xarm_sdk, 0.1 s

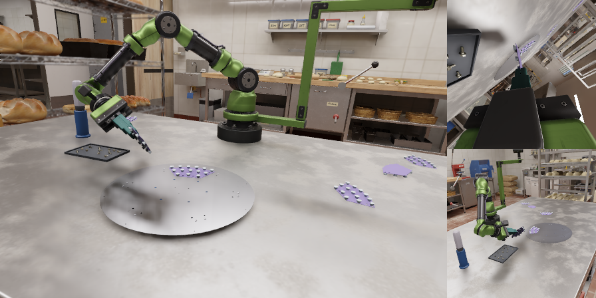R 386 -174 77, 19 90 -40, -72 40 57, 0. Camera 933 319 263, -88 -36 -30, -39 92 5
arm.set_servo_cartesian([386.2, -173.9, 77.0, 124.9, 46.2, -165.3])
arm.set_gripper_position(0)

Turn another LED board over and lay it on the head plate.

arm.set_servo_cartesian([380.7, -176.8, 78.9, 149.2, 62.6, -135.6])
arm.set_gripper_position(24)
